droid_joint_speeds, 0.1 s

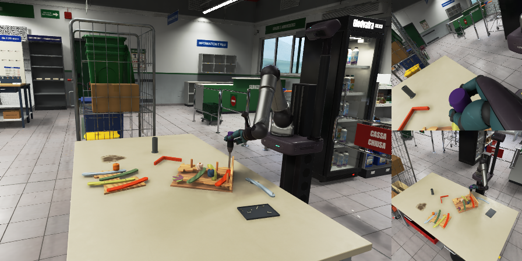R joints -26 42 13 98 123 -97 42, 486 56 211, 61 -63 -48, -72 -69 -1, 3, tips 17 41 122, 23 59 124, 6 59 124, -10 43 56, -22 42 51. Torso joints 643. Base. Camera 1220 1292 573, -40 -89 -22, -92 40 3

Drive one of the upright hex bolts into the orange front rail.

[0.00, 0.02, 0.00, 0.00, 0.00, 0.01, 0.01, 1.00, 0.008, 0.046, -0.020, -0.003, -0.028, -0.012, 0.002, -0.020, -0.010, 0.000, 0.000, 0.000, 0.000, 0.000, 0.000, 0.000, 0.000, 0.000, 0.00]
